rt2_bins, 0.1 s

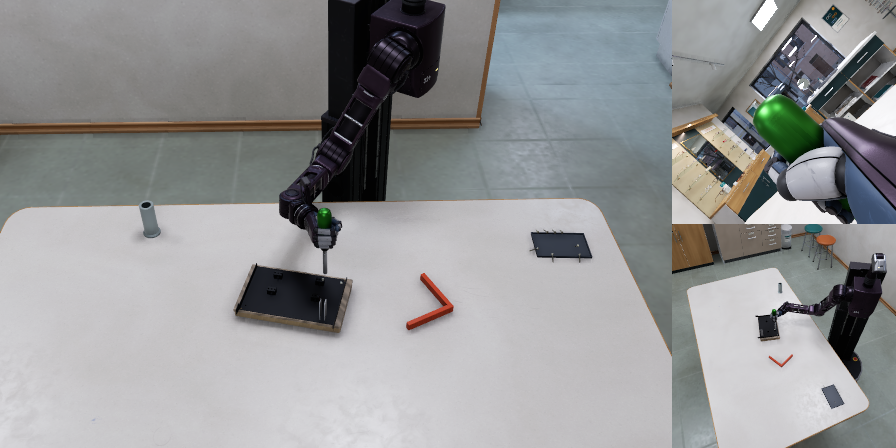R 198 -588 220, 97 23 9, 23 -97 10, 0, tips 30 55 85, 17 31 59, 5 29 59, -7 25 55, -18 24 53. Base. Camera 819 -1646 1328, -39 64 -66, 85 53 1

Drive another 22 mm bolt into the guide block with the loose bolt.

0 136 135 132 138 132 133 255 128 128 128 128 128 128 128 128 128 128 128 129 128 128 128 128 128 128
